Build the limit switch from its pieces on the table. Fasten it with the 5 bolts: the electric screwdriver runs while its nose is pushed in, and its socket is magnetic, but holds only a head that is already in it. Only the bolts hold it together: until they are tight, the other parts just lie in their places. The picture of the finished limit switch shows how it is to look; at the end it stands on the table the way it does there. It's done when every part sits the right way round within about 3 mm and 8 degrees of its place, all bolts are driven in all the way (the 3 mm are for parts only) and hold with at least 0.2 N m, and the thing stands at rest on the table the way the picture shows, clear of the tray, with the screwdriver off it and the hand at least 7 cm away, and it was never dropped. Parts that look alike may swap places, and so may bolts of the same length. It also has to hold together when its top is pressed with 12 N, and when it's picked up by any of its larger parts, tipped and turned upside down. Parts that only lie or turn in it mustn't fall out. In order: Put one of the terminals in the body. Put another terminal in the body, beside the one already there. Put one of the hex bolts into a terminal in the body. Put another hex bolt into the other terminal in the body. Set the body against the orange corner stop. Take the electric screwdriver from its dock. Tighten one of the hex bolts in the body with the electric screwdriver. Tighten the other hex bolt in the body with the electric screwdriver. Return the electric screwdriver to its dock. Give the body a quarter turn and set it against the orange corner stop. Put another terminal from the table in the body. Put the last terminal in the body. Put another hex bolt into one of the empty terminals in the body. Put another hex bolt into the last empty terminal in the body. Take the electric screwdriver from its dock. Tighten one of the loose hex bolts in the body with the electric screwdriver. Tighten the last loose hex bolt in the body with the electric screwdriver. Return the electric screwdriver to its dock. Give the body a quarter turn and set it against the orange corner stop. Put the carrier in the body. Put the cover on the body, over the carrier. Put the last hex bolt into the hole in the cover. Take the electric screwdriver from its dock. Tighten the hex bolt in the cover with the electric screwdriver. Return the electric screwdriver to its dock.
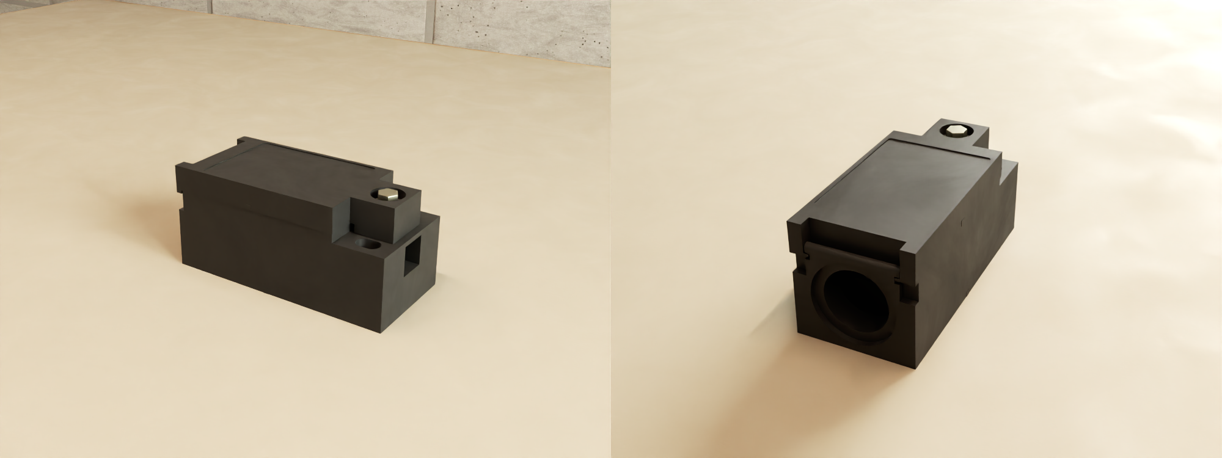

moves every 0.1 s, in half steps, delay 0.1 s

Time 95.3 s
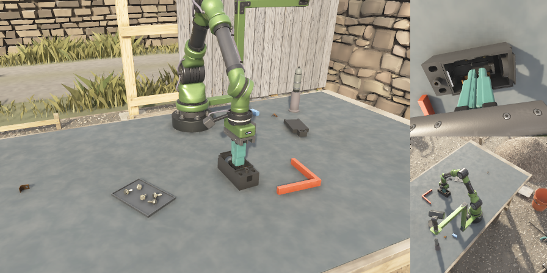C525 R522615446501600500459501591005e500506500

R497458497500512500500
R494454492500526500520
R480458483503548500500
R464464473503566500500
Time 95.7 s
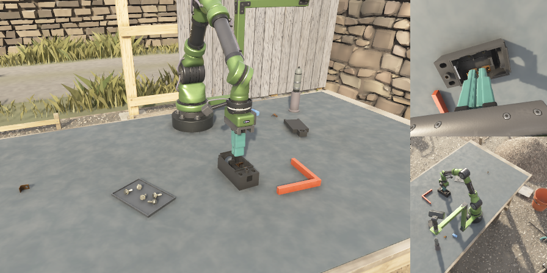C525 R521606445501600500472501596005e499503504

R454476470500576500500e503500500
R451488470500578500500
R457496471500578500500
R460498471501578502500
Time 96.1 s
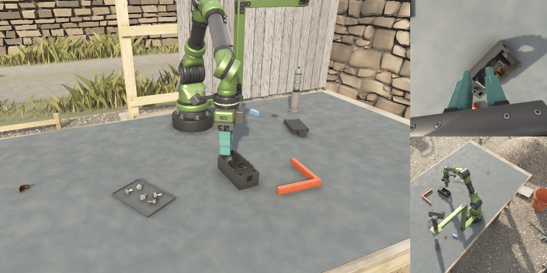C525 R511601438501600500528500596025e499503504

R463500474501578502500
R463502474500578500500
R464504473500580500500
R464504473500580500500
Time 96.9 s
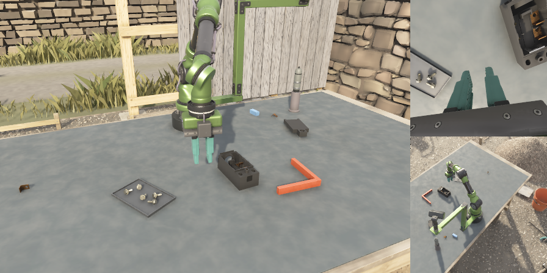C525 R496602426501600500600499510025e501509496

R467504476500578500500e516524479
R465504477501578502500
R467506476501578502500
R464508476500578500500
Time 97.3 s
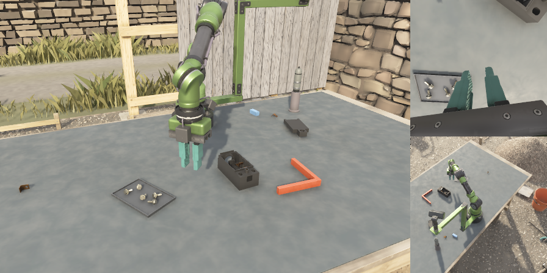C525 R489603421500600500588500452025e504514491

R462510477500578500500
R463510474498580501500
R460512471498580501500
R459516469500578500500
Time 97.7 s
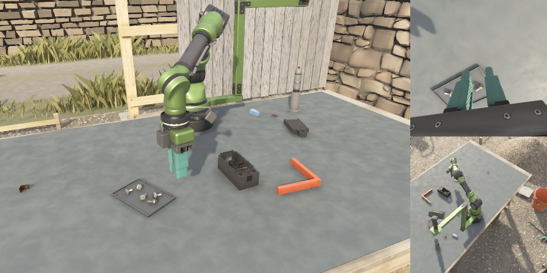C525 R480605416500600500546500411025e505520485

R459520469500576500500
R461526472500572500500
R469532479500562500500
R479534484498550501500
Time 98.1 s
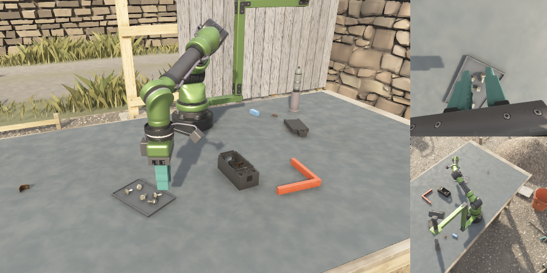C525 R472610410500600501492501400025e503529478

R489532491498532501500
R495526497500518500500
R499514498500508500500
hold
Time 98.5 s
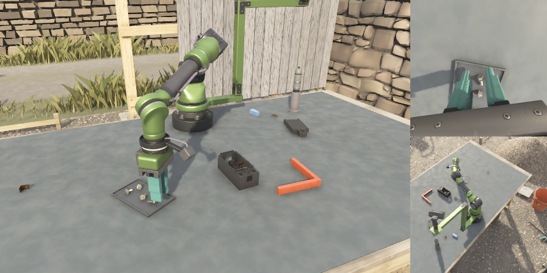C525 R470616408500600500471500404025e503535474

hold
hold
R500500500
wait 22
R500500500500500500493
R500506500500504500500
R498518501500506500500
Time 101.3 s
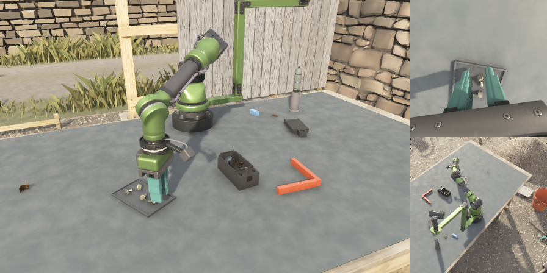C525 R470617408500600500470500405023e503536474

R498518501500506500500
hold
hold
hold
R500506500
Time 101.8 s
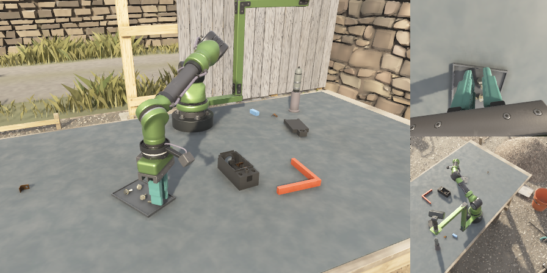C525 R470620408500600500467500406018e503537473

R499516498500500500483
R500516500
R500508500
hold
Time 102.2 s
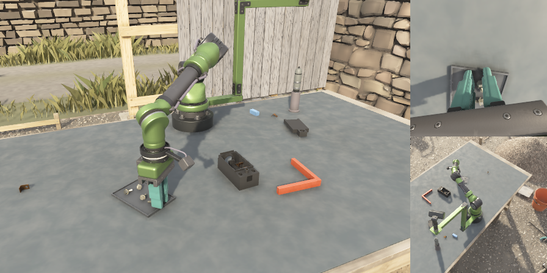C525 R470622408500600500467500406018e503538473

hold
hold
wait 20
R500496500
R500482500
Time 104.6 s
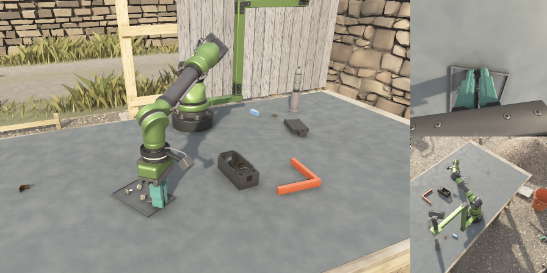C525 R470622408500600500467500406010e503538473

R504464502500498497500
R513450510504494489500
R527444519509488479500
R548446535513480468500
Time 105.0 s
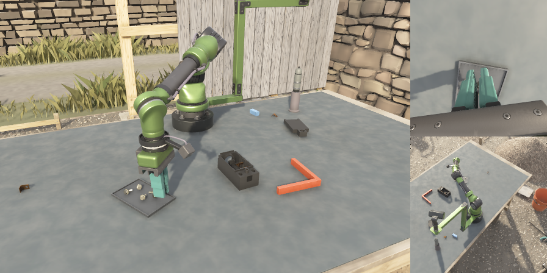C525 R471614409505600502470504405010e502534474

R562452549513476460500
R568458556514474454500e476468515
R568464556513472450500
R565470552510474447500
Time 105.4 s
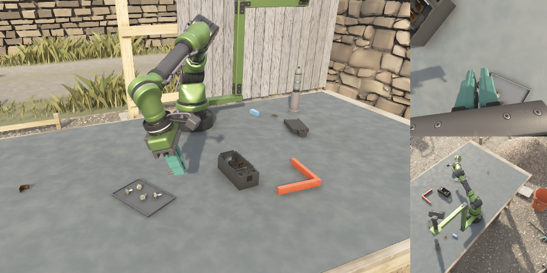C525 R484604420533593515491518402010e497526478

R564474551509476445500
R564476551507476447500
R565480550505478446500
R567484551502480443500
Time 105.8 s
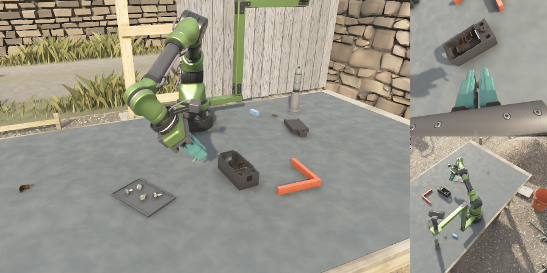C525 R498598431562573528517522404010e490523480

R569488554502482443500
R570490559499484446500
R569496557497488450500
R564506551498492457500
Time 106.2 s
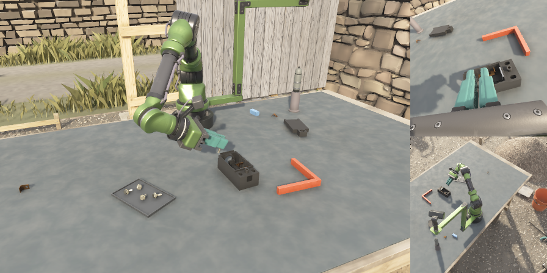C525 R513595443582544537536511407010e485522480

R552520543499494467500
R534532529499496477500
R518540516500498487500
R508542506500498494500
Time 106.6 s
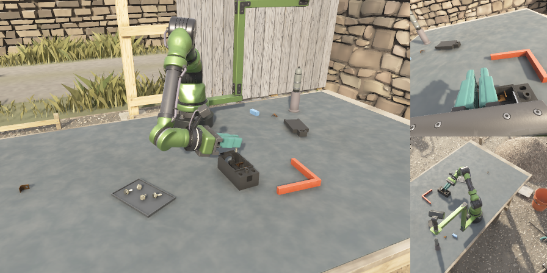C525 R523599450588526540541502409010e483526477

R504538502
R503532500e510522487
R503524500
R501512502
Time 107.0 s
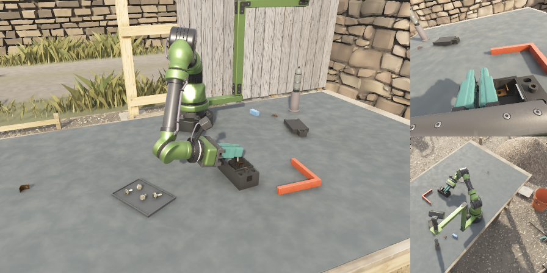C525 R524607451588523541542501409010e483532474

R500504500
hold
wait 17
R500502500
R500504500
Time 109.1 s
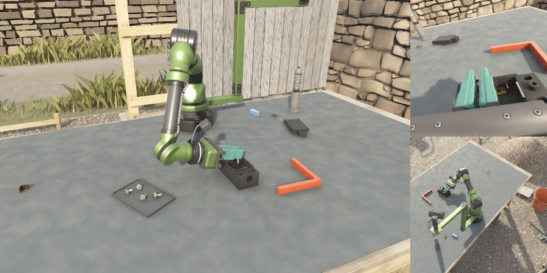C525 R524609451588524541542501409010e484533473

R502504499500502500500
R502504499
R502506499
R500506497
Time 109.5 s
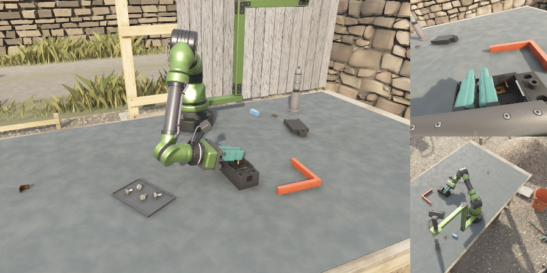C525 R524610451589524540541501409010e484533473

R500504500
R497502503
R497504503
hold
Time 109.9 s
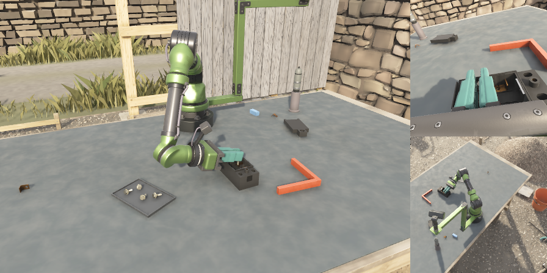C525 R524611451589524540541501409010e484534472

R500502500
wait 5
R502502499
R502502499500500500515
hold
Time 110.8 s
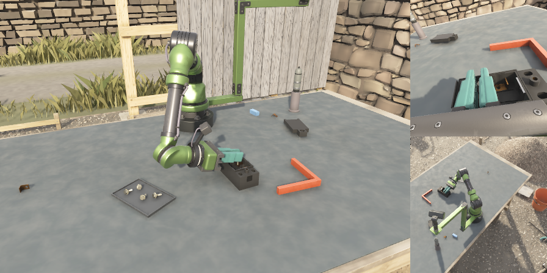C525 R524611451589524540541501409010e484535472

hold
hold
R500500500500500500505
R501500502500500500491
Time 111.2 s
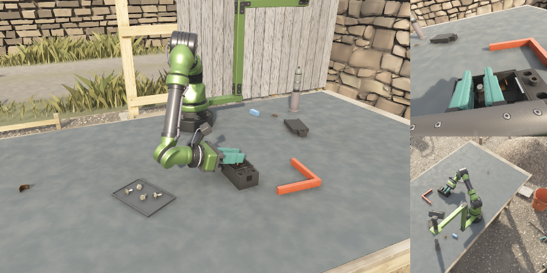C525 R524611451589524540541501409025e484535472

hold
hold
hold
hold
